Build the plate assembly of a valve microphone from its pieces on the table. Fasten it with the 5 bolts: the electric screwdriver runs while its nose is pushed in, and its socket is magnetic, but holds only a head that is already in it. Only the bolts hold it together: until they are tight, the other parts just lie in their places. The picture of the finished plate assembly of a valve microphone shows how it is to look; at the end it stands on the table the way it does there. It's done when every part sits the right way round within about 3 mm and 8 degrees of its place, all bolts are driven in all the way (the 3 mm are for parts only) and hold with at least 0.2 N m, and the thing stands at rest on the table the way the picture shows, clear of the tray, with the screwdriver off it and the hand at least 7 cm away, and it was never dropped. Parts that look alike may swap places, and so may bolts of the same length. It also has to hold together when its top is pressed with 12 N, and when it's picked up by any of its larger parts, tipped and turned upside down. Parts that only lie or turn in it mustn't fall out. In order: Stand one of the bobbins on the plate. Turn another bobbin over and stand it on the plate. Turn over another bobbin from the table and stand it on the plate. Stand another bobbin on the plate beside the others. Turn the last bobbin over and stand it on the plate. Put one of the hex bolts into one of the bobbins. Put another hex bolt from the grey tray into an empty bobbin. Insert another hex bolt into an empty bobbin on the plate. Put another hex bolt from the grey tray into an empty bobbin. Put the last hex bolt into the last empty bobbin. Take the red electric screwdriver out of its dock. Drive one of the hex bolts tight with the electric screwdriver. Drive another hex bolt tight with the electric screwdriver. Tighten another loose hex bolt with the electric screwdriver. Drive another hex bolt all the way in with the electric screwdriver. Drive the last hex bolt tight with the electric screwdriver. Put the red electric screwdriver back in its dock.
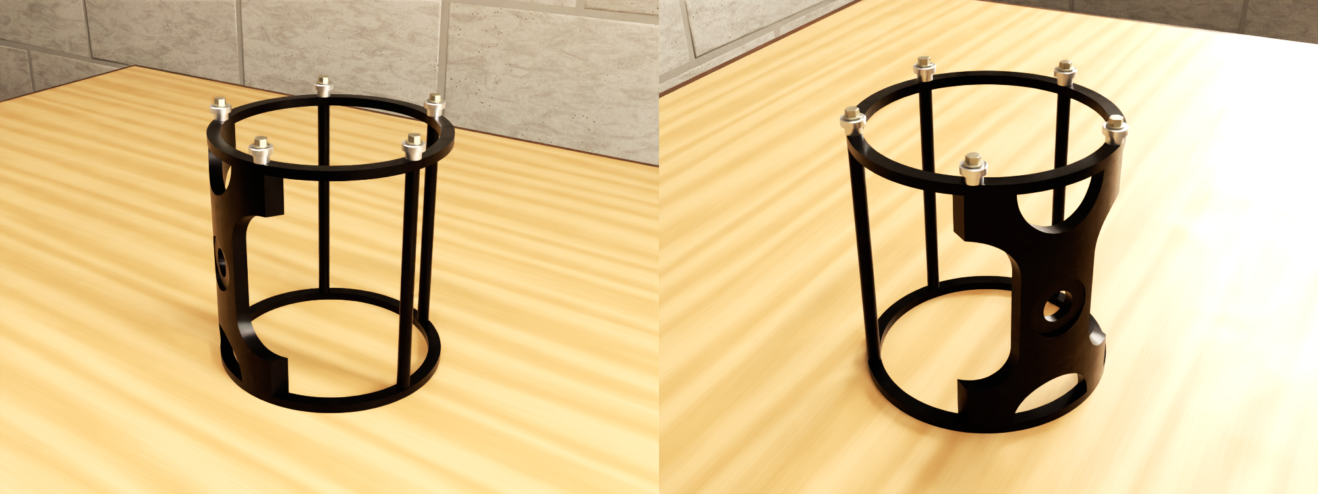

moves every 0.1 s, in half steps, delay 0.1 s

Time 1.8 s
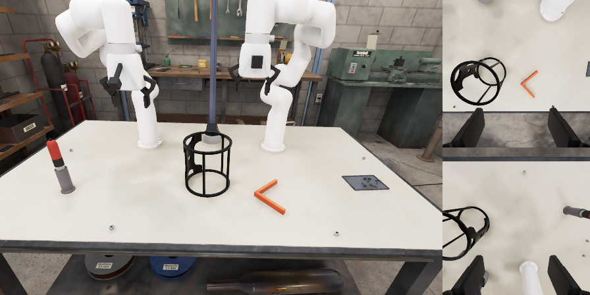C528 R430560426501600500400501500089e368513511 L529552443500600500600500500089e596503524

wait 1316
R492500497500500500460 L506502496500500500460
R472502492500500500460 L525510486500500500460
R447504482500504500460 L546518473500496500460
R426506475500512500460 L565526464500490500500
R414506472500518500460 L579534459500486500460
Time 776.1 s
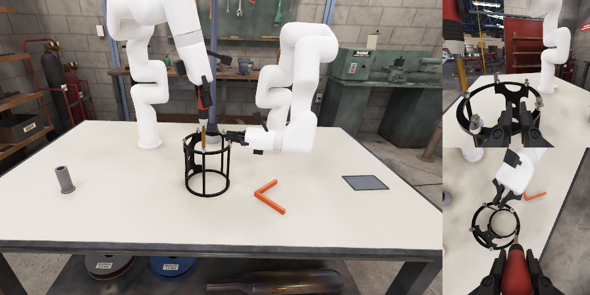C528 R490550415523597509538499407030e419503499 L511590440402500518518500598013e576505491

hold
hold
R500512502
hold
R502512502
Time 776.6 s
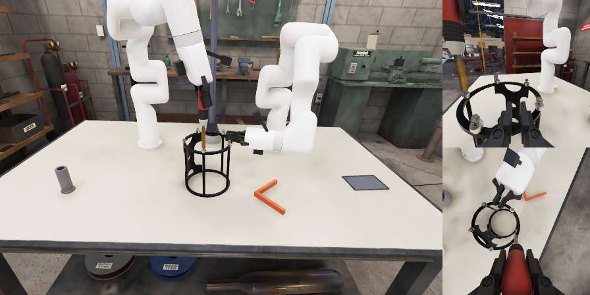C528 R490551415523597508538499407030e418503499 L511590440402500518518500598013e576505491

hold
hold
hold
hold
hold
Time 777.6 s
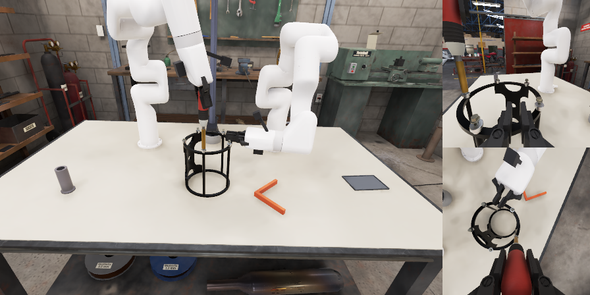C528 R490551415523597508538499407030e418503499 L511590440402500518518500598013e576505491

hold
hold
hold
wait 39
R500512500
R500514500
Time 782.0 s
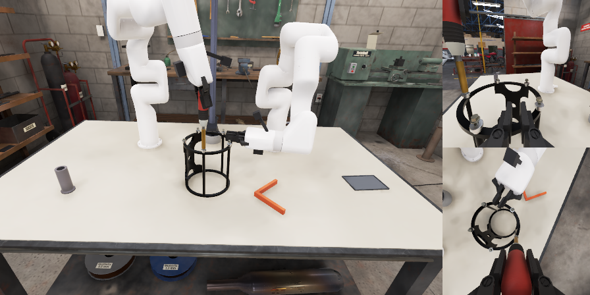C528 R490551415523597508538499407030e418503499 L511590440402500518518500598013e576505491

R500514500
R500514500
R500516500
hold
hold
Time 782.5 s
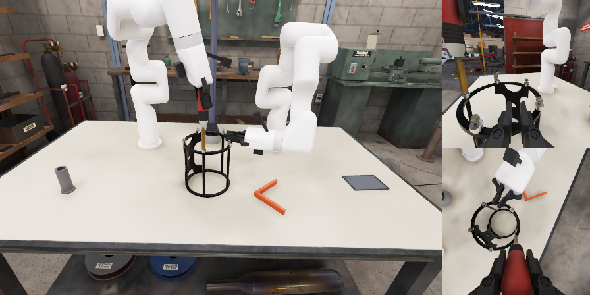C528 R490552415523597509538499407030e419503499 L511590440402500518518500598012e576505491

R500516500
hold
R500516502
hold
R500516502
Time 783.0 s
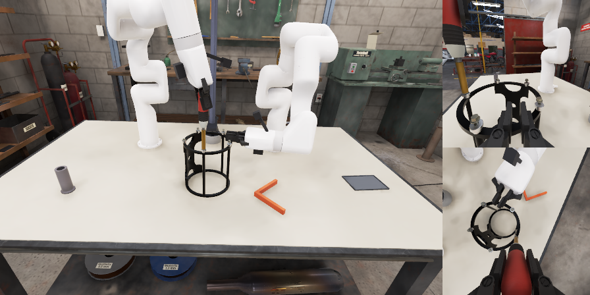C528 R490552415523597509538499407030e418503499 L511590440402500518518500598012e576505491

hold
hold
R500516500
hold
hold
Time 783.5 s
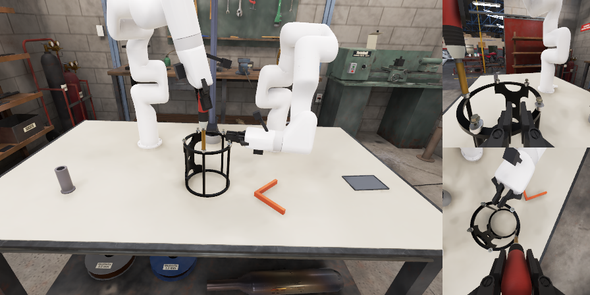C528 R490552415523597509538499407030e418503499 L511590440402500518518500598012e576505491

R498516502
hold
hold
R500518500
hold
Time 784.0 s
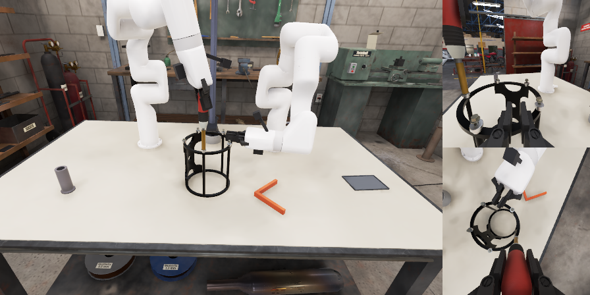C528 R490552415524597509538499408031e418503499 L511590440402500518518500598013e576505491

hold
hold
hold
R498516502
hold
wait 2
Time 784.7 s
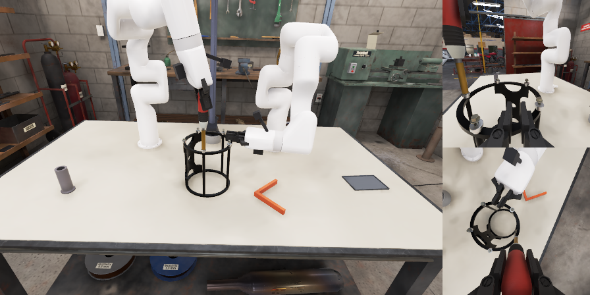C528 R490552415524597509538499408031e418503499 L511590440402500518518500598013e576505491

hold
hold
hold
hold
hold
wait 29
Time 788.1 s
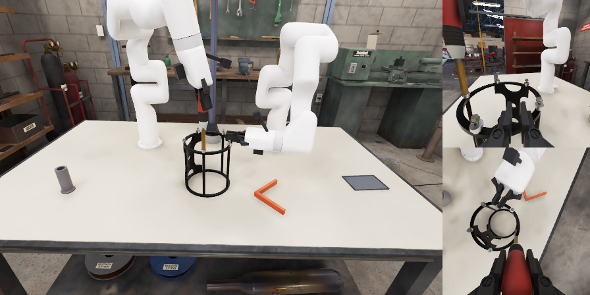C528 R490552415524597509538499407031e418503499 L511590440402500518518500598012e576505491

hold
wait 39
R500512500
R498504500
R500498500
R500492500
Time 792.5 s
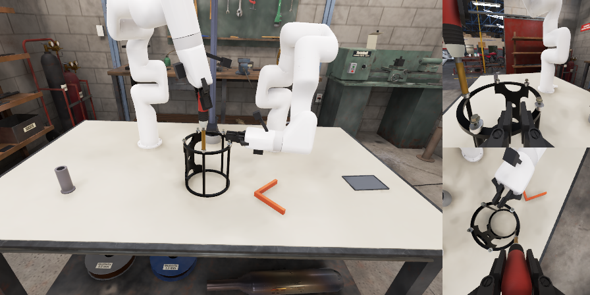C528 R490552415524597509538499407031e418503499 L511590440402500518518500598012e576505491

R502486500
R502472500
R502460500
R500458498
R517458509
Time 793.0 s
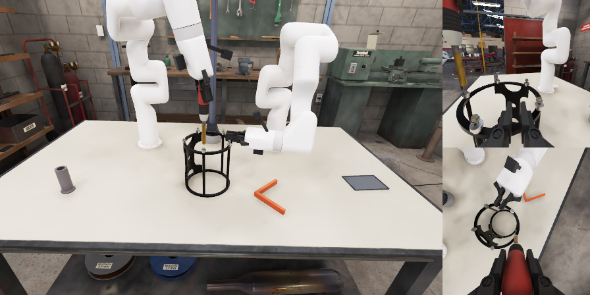C528 R490546415523597509538500407031e419504497 L511590440402500518518500598013e576505491

R546460525
R568476539
R570494539
R562506534
R554512532
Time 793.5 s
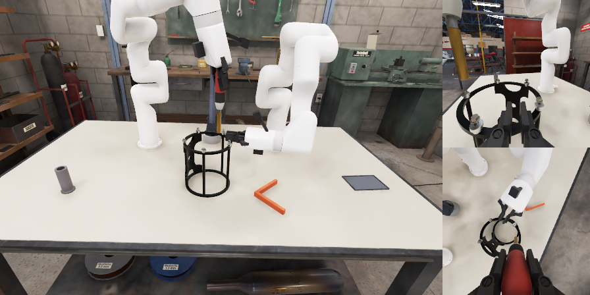C528 R504539422523597510538500407031e423505495 L511590440402500518518500598013e576505491

R540512525
R523516516
R510516507
R504506504
hold
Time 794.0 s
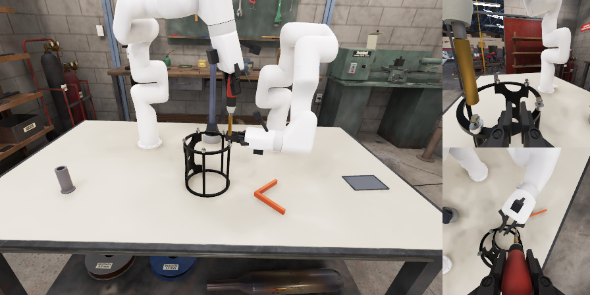C528 R512544427523597510538500407031e424505496 L511590440402500518518500598012e576505491

R500498500500498500500
hold
hold
R500496500
hold
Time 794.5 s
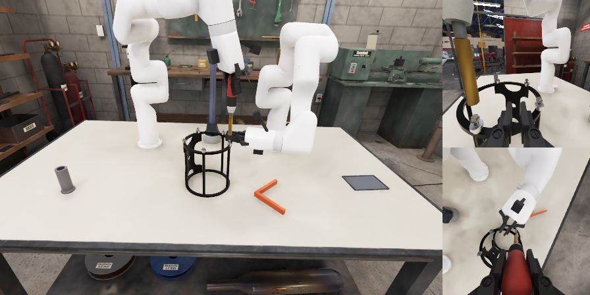C528 R512544427523597510539500408031e424505496 L511590440402500518518500598013e576505491

hold
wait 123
R500500500
R498504498
R498506498
R498508496
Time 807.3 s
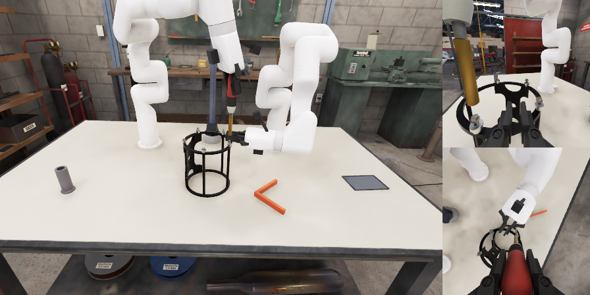C528 R512544427523597510539500408031e424505496 L511590440402500518518500598013e576505491

R498508498
R498510498
R500508498
R500506498
R500506500
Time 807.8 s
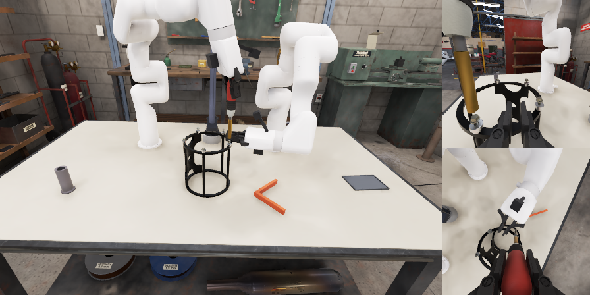C528 R512546427523597510539500408031e424505496 L511590440402500518518500598013e576505491

R500506500
R500506500
R498504500
R498502500
R498502500
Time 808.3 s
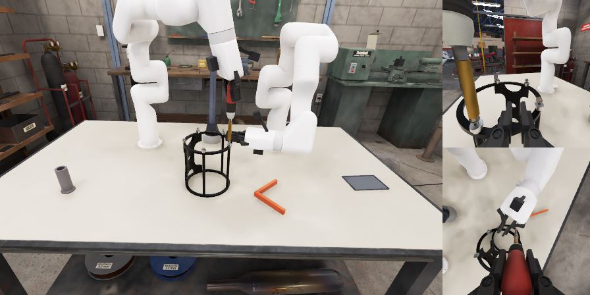C528 R511548427523597510539500408031e424505496 L511590440402500518518500598013e576505491

R500504500
R500498500
hold
hold
hold
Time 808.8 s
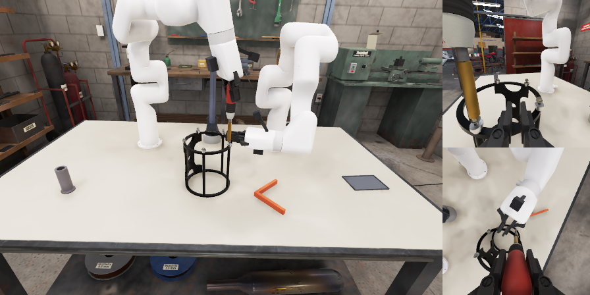C528 R511549427523597510539500408031e424505496 L511590440402500518518500598013e576505491

hold
hold
hold
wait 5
R500500500
R500504500
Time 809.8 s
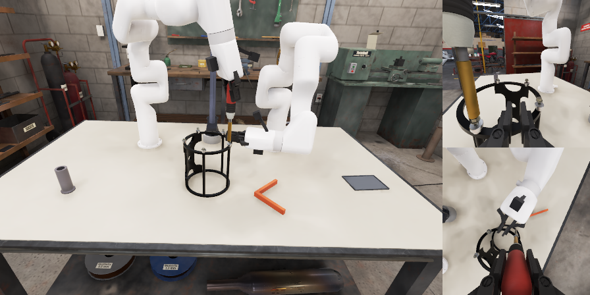C528 R511549427523597510539500408031e424505497 L511590440402500518518500598013e576505491

R500508502
R498512502
R498514502
hold
R498512500
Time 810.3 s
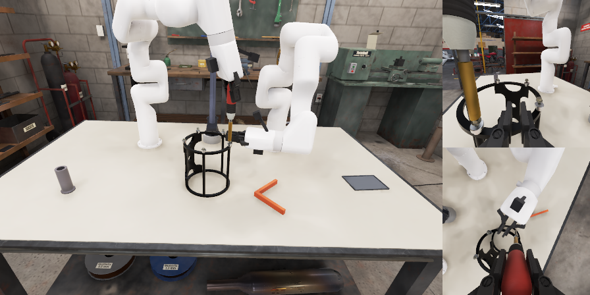C528 R512549427524597510539500408031e423505497 L511590440402500518518500598012e576505491

hold
R496512500
hold
hold
R494514498
